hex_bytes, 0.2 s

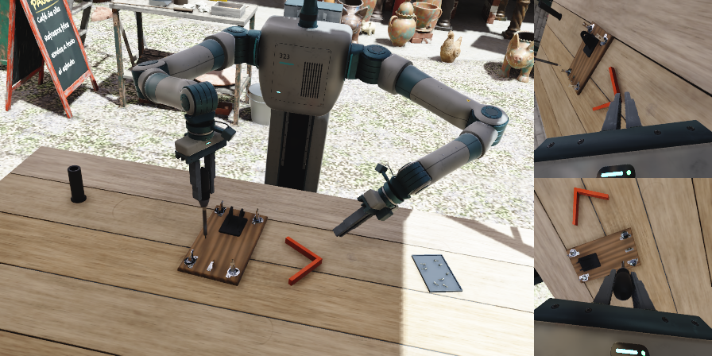R -107 750 1072, 5 100 0, -66 3 -75, 33. L 277 893 1121, -62 78 6, 67 49 55, 9. Base. Camera 982, 4 54 84, 100 -8 0

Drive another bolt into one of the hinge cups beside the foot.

7EB8509237E37E681FD2975E8917897B37A89ACECC800800800
